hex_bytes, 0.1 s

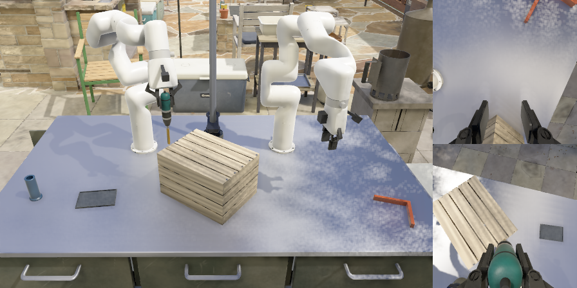R -183 595 1234, 11 90 -41, -96 0 -26, 34. L 419 727 1183, 0 100 0, 18 0 -98, 50. Camera 976, 0 53 85, 100 0 0

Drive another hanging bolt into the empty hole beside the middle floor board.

7FA8057FA800800800FFF8008008008008008006F0
